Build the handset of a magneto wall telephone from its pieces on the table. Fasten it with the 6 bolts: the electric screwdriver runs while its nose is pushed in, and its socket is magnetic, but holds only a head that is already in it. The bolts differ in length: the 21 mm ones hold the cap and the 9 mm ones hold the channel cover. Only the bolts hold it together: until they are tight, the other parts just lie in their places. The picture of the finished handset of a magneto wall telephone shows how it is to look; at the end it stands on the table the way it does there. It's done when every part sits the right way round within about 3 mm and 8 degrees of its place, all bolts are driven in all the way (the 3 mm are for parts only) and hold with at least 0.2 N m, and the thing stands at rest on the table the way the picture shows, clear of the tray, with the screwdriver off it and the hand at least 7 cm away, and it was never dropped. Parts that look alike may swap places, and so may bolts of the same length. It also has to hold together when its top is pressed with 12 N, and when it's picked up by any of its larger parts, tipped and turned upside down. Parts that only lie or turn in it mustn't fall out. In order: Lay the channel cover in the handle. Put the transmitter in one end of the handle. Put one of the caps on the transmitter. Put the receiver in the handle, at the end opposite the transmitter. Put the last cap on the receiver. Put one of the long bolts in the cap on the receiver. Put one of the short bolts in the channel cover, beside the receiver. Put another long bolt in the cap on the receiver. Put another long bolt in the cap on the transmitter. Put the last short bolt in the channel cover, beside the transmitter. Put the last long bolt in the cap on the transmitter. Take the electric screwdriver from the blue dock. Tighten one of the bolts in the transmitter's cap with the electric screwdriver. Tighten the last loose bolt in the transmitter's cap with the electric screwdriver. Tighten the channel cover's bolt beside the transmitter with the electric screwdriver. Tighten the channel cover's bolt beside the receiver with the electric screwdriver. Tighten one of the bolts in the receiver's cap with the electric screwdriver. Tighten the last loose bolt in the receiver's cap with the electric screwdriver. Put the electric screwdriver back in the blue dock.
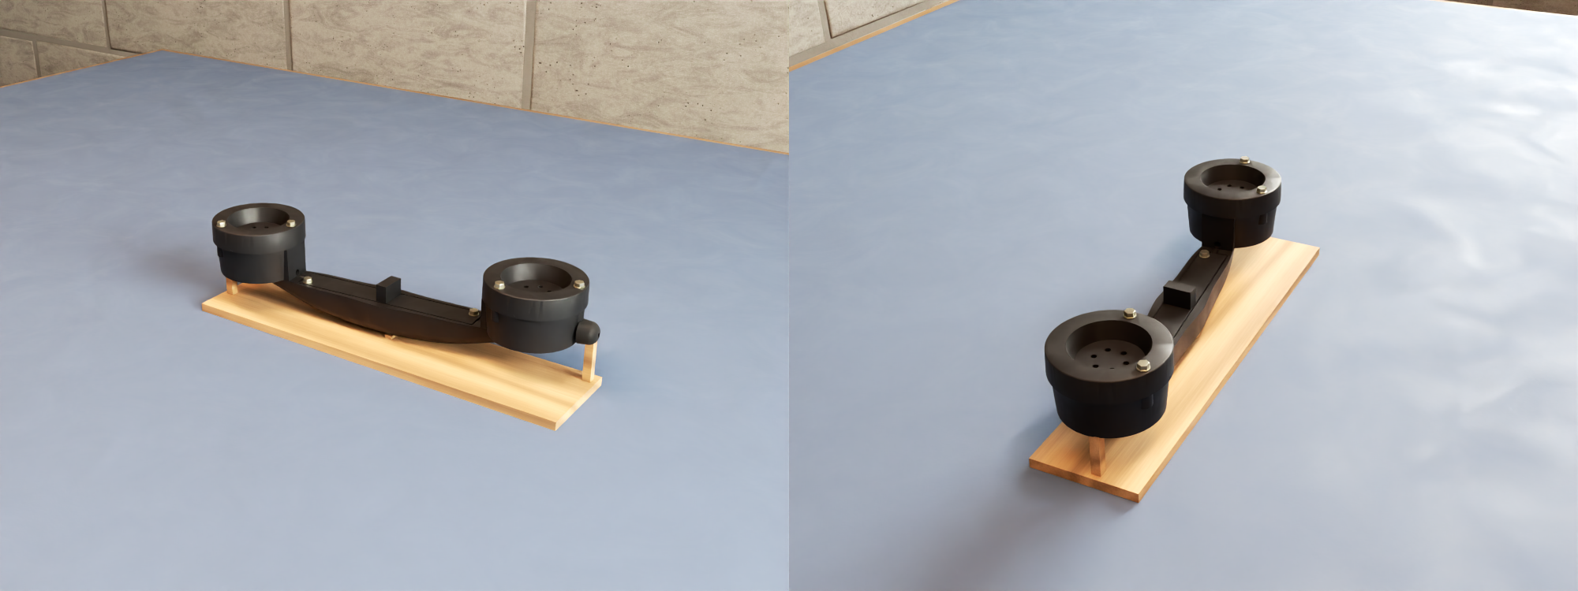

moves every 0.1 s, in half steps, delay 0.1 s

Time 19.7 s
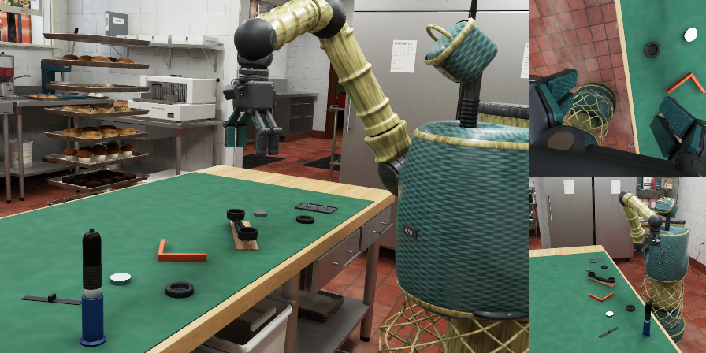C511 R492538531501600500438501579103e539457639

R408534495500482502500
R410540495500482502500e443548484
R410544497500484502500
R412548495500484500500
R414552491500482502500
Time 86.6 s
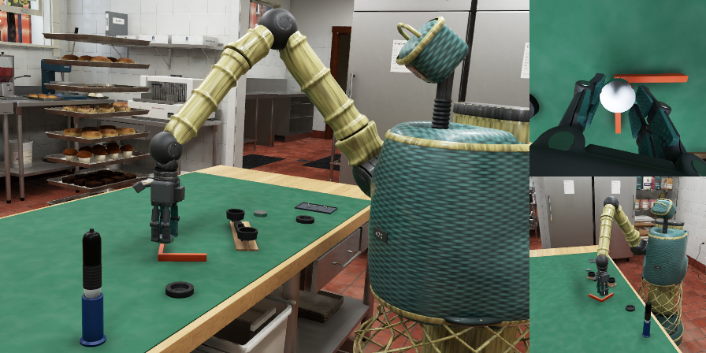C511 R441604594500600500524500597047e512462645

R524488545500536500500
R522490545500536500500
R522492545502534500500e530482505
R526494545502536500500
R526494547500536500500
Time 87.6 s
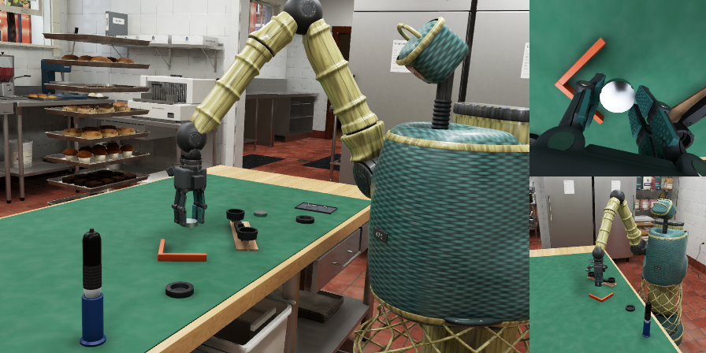C511 R454600620500600500580500559047e529451646

R524492547500534500500e524486503
R524494549502536500500
R524494547502536500500
R524494545502536500500
R524492545500536500500e524490501
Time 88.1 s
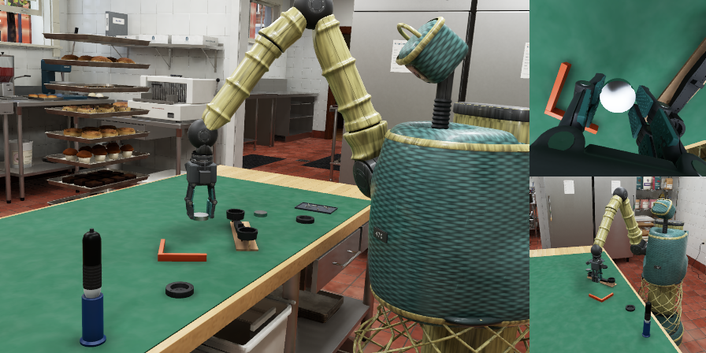C511 R461599633500600500596500528047e536447645

R524494545500536500500
R524494547500536500500
R526496547502536498500
R524496545502536498500
R522494545502536500500
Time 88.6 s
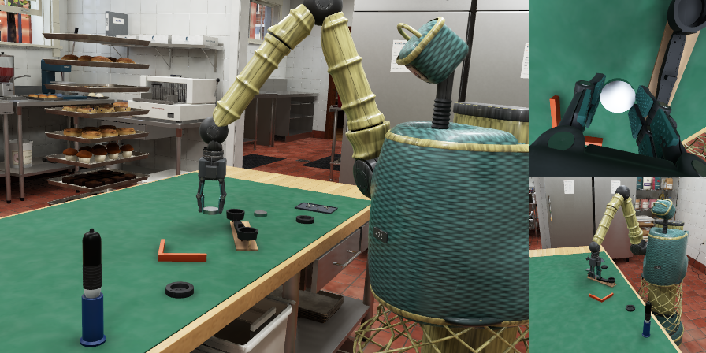C511 R467598646500600500600500494047e542445645

R522494545500536500500e516494499
R522496547500534500500
R522498547502534500500
R524498545502536500500
R524496543502536500500
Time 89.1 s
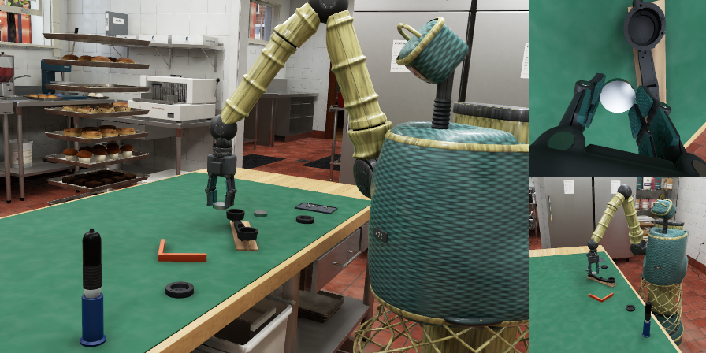C511 R473597659500600500592500460047e545444644

R524494545500536500500e510496498
R522496545500536500500
R522496545500536500500
R524496543502536498500
R526496543502536498500e502500492
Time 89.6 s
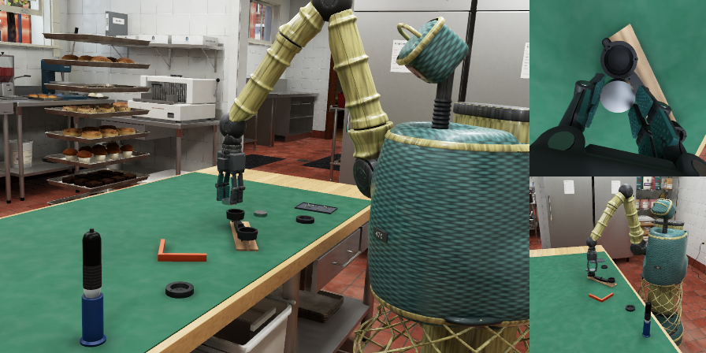C511 R479596671500600500573500431047e547443643

R524498545502536500500
R524498547500536500500
R524500545500536500500
R522500545502534500500
R517500537502528500500
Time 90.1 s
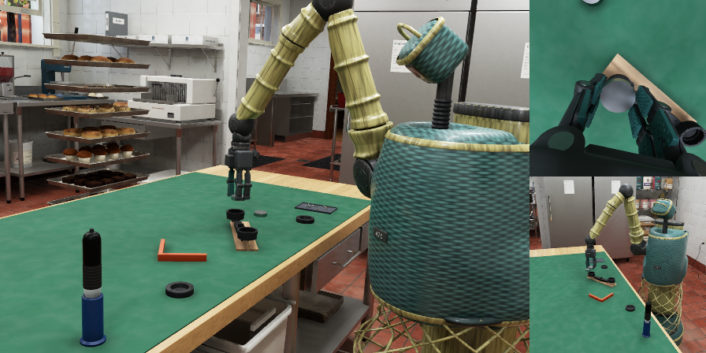C511 R486596684500600499545499411047e547443643

R511498526502518498500
R504498514502510498500e487504484
hold
hold
hold
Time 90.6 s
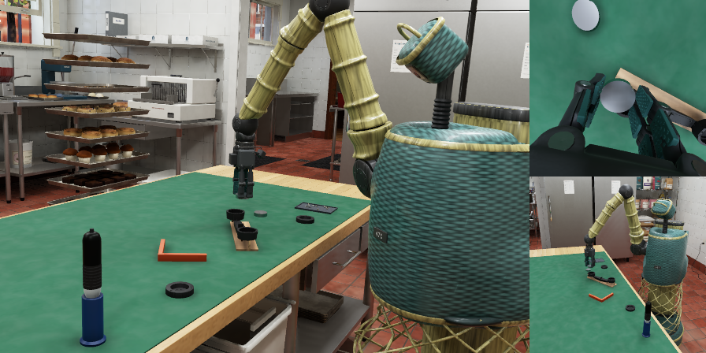C511 R487596689501600501533500406047e545444641

hold
hold
hold
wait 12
R500502494
R498506490500500498500
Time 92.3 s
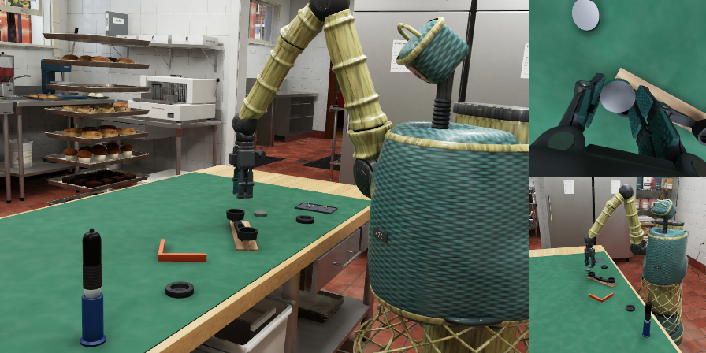C511 R487596689501600500533500406047e545444641

R491510480502500494500
R487514472504500492500
R485518467504500492500
R485520467504500492500
R487518472504500492500
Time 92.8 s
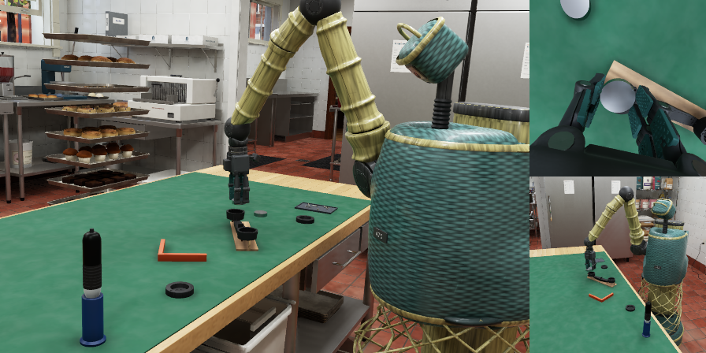C511 R484600681508600504533501406047e536448631

R489518480
R494514490
R500508498500500500500
R500504500
hold
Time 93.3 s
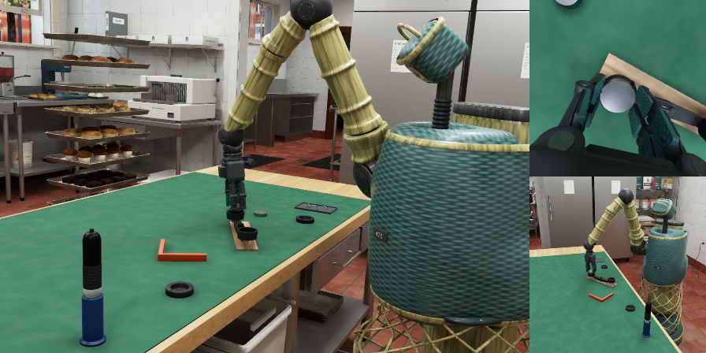C511 R482604679510599505533501406047e531450629

hold
R502498500
hold
hold
R500500500
R500504500
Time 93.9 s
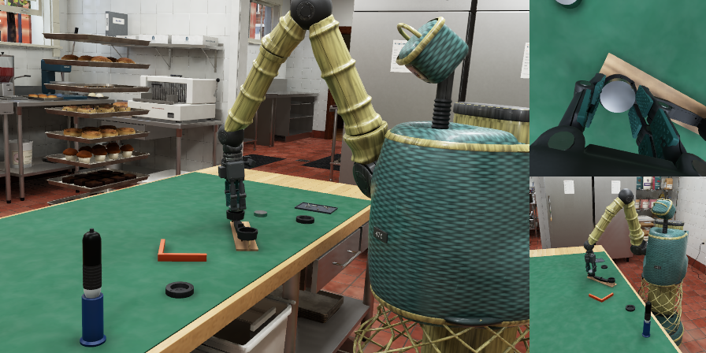C511 R483604679510599505533501406047e531450629

hold
R502504500
hold
R500502500
R500504498
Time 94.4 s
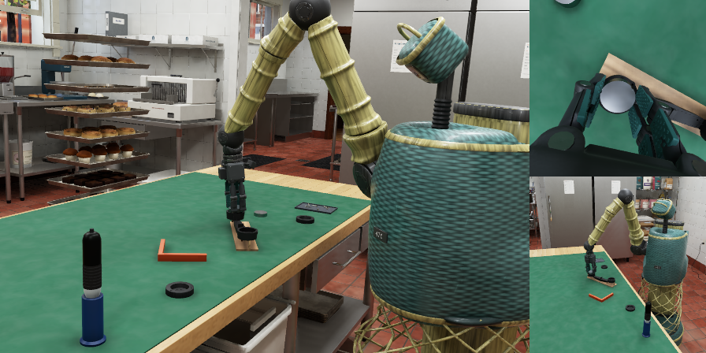C511 R483605679510599505533501406047e531451629

R500504498
R500500500
R500498500
hold
hold
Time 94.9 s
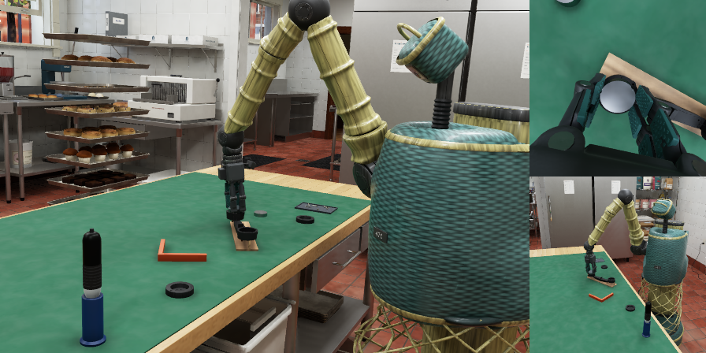C511 R482605679510599505533501406047e530451629

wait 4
R500500498
R498500498
R498500498
R498502498
R498502498498498504500
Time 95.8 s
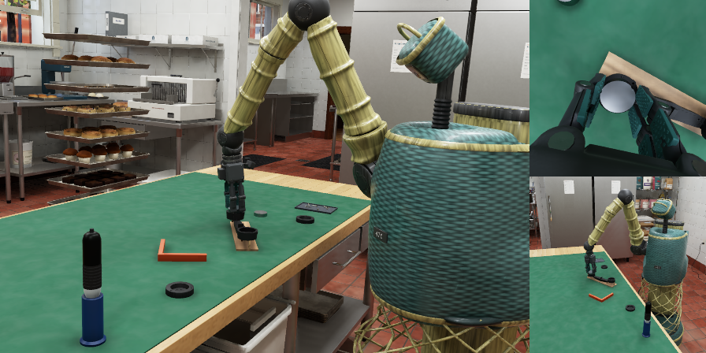C511 R482605679510599505533501406047e530451629

R498502500496496508500
R500502502496502512500
R502500500496506512500
R502498500494500512500
R502500500492492512500
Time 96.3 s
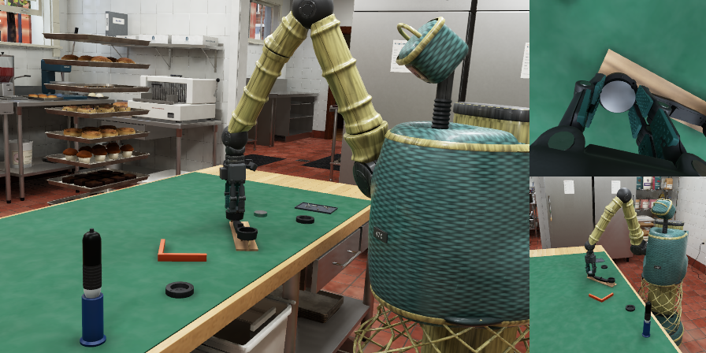C511 R482606679502600502532501405047e535448638

R502500500494492508500
R502500498498498502500
R500498498500506500500
R500498498500512500500
R502500500500510500500
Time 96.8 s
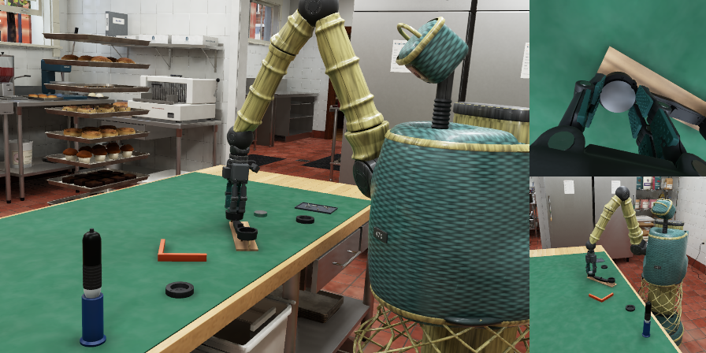C511 R482606679497600498533500406047e538447643

hold
R502502500500496500500
R500502500500492500500
R500502500
R500502498
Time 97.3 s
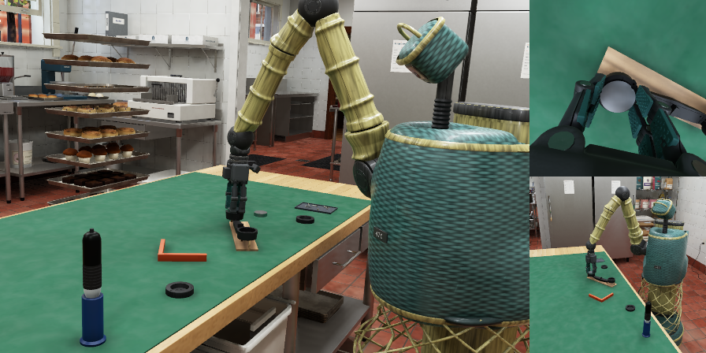C511 R482606679497600498534499406047e537447644

hold
R500502500
hold
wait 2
R500502500500502500515
R500502500500502500509
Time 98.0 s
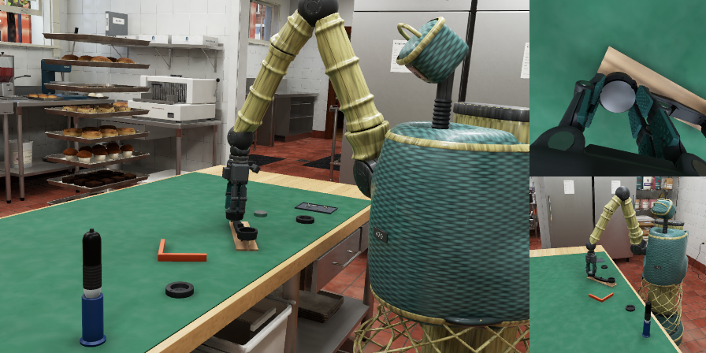C511 R482606679497600499533500406048e537447643

hold
hold
R500498498500500498500
R500496498
R500494498502500496481
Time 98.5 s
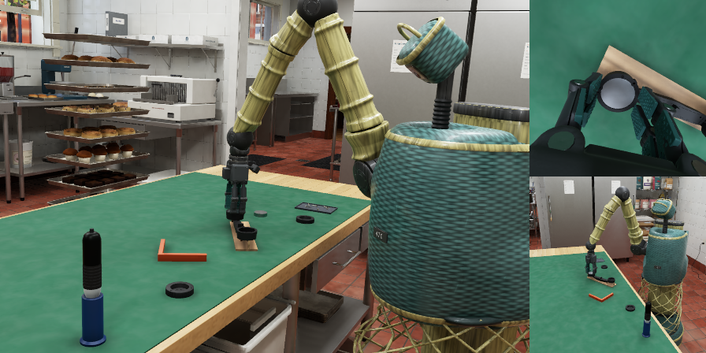C511 R482606679498600499533500406056e537447642

R502492498502500496500
R500494496502500496476
R500498496
hold
hold
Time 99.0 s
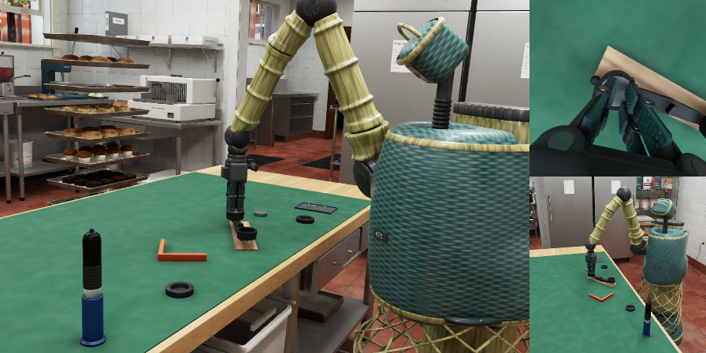C511 R482605678500600500533500406015e536448638

R502498498500500500493
hold
R500500498
hold
hold
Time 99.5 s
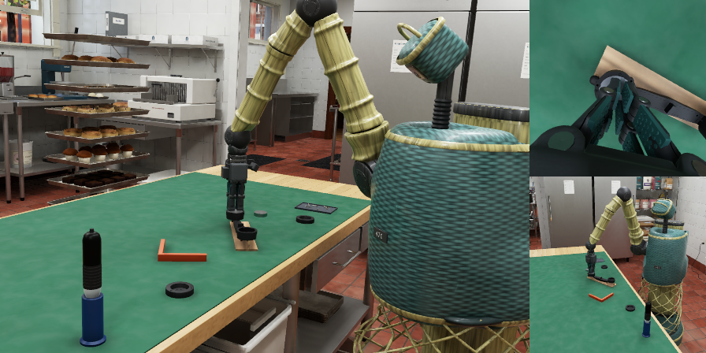C511 R482605678500600500533500406006e536448638

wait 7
R500502500
R500504500
R500506498
R502506498
hold
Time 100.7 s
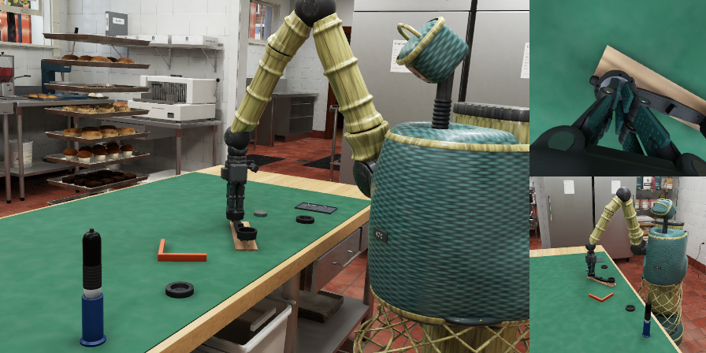C511 R482607678500600500533500406006e535448639

R500502500
R500504500
hold
R500500500
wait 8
R500498498
R500494498500500500505
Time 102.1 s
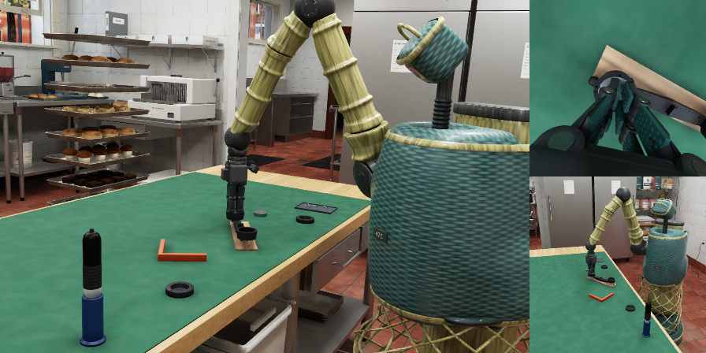C511 R482607678500600500533500406006e535448638

R502488500
R502480500500500500525
R502474500
R500470498500500500528
R500470500
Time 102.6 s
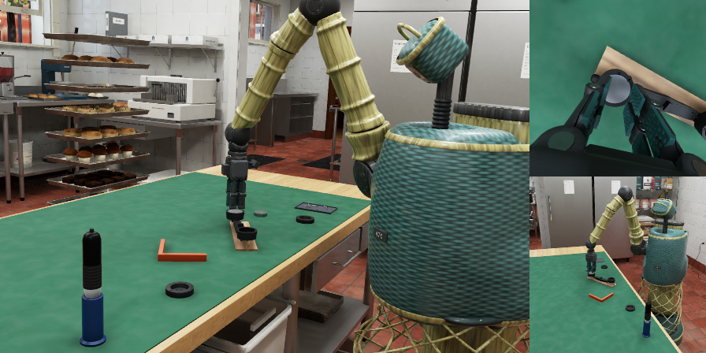C511 R482601677500600500533500406051e539446635

R500470500500500500526
R500472500
R500474498500500500510
R500478498
R500484500
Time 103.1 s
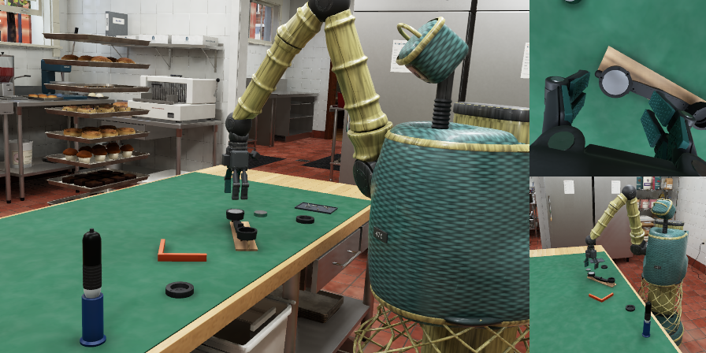C511 R482594677500600500533500406085e545444631

hold
hold
hold
hold
hold
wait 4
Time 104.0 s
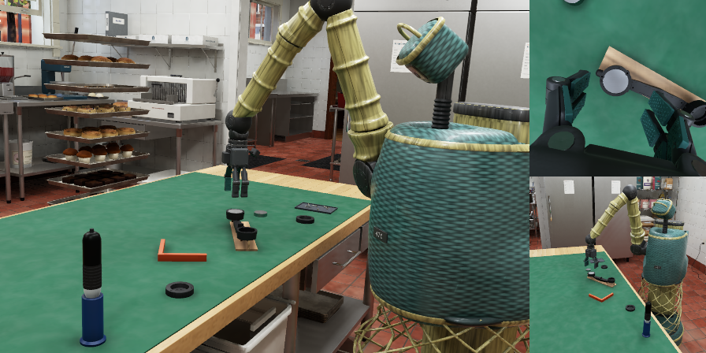C511 R482593678500600500533500406084e545444631

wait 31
R500498496500496500500
R498498490500492500500
R497500480500484500500
R495500468500474500500e512494510
R495500462500468500504
R495500460500464500500
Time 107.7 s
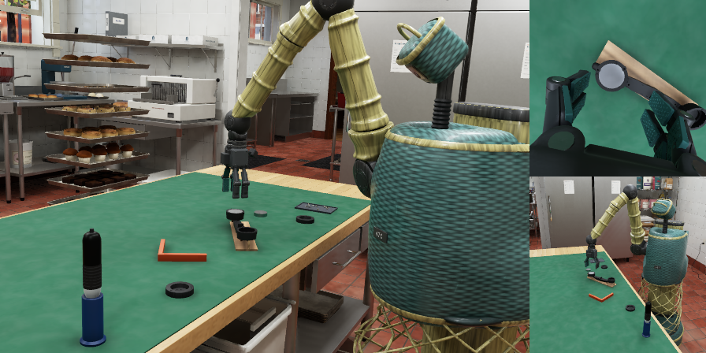C511 R481593672500600500547500412084e548443632

R495500458500464500500
R495498458500464500500
R495500458498464500500
R495502458498464500500
R493502460500464500504
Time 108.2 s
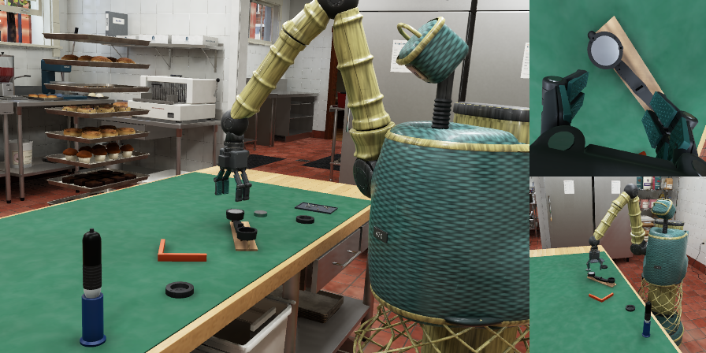C511 R480593661500600500575500434088e550442633

R493502460500464500500e507498518
R495502458498464500500
R495502460498464500500
R495502460500466500500
R495502458500466500500
